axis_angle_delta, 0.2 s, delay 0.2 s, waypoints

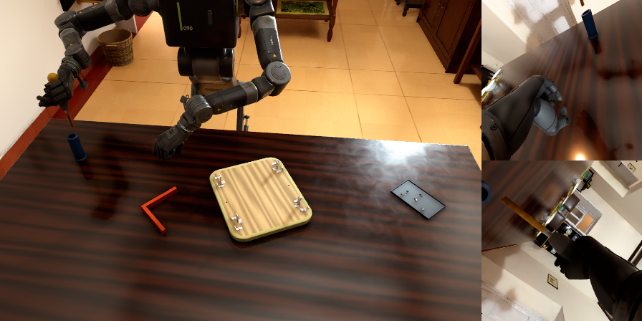R 519 -444 283, 75 -65 -9, 64 76 -12, 0, tips 15 58 117, 23 50 123, 5 41 117, -10 39 74, -21 37 71. L 523 -59 75, 0 -11 -99, -50 86 -10, 5, tips 18 -33 106, 18 -62 108, 6 -44 74, -10 -41 66, -21 -39 60. Base. Camera 1442 289 943, -73 -7 -68, -9 100 -1

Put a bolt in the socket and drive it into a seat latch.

right position: 0.0 0.5 0.2; rotation: -0.58 -0.41 0.71 0.4; thumb: 0.5 1.8 -1.3; index: -0.5 -1.6 -0.8; middle: 0.0 -0.3 -0.2; ring: 0.0 0.1 -0.8; little: 0.1 0.2 -1.1
left position: 0.0 0.4 0.0; rotation: -0.98 0.21 0.08 0.3; gripper: 0.5; thumb: 0.0 -0.1 0.0; index: 0.0 0.1 0.0; middle: 0.0 0.0 0.0; ring: 0.0 0.0 0.0; little: 0.0 0.0 0.0
base: 1.8 8.5 -0.2
